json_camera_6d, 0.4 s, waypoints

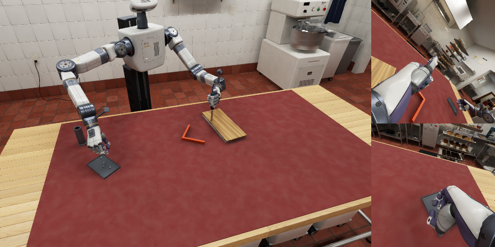R -383 137 1112, 39 72 57, 8 59 -80, 3, tips 18 34 107, 18 60 108, 7 43 74, -10 40 66, -21 39 59. L 105 -142 1259, -85 33 -40, -52 -51 68, 0, tips 66 -95 79, 22 -45 78, 5 -43 77, -12 -43 77, -29 -50 79. Base. Camera 833, 0 -81 -59
{"right": {"position": [-0.383, 0.137, 1.112], "rotation": [0.915, -0.365, -0.172, 0.083, 0.588, -0.805], "gripper": 0.003, "thumb": [0.018, 0.034, 0.107], "index": [0.018, 0.060, 0.108], "middle": [0.007, 0.043, 0.074], "ring": [-0.010, 0.040, 0.066], "little": [-0.021, 0.039, 0.059]}, "left": {"position": [0.105, -0.142, 1.259], "rotation": [-0.024, -0.792, -0.611, -0.520, -0.512, 0.684], "gripper": 0.000, "thumb": [0.066, -0.095, 0.079], "index": [0.022, -0.045, 0.078], "middle": [0.005, -0.043, 0.077], "ring": [-0.012, -0.043, 0.077], "little": [-0.029, -0.050, 0.079]}, "base": [0.000, 0.000, 0.000]}

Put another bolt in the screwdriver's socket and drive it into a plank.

{"right": {"position": [-0.429, 0.186, 1.116], "rotation": [0.940, -0.291, -0.181, 0.028, 0.591, -0.806], "gripper": 0.002, "thumb": [0.018, 0.034, 0.107], "index": [0.018, 0.060, 0.108], "middle": [0.006, 0.044, 0.073], "ring": [-0.010, 0.040, 0.065], "little": [-0.021, 0.039, 0.060]}, "left": {"position": [0.107, -0.136, 1.263], "rotation": [-0.012, -0.792, -0.610, -0.522, -0.516, 0.679], "gripper": 0.000, "thumb": [0.064, -0.096, 0.080], "index": [0.022, -0.046, 0.074], "middle": [0.005, -0.043, 0.073], "ring": [-0.012, -0.043, 0.075], "little": [-0.029, -0.051, 0.079]}, "base": [0.000, -0.001, -0.001]}
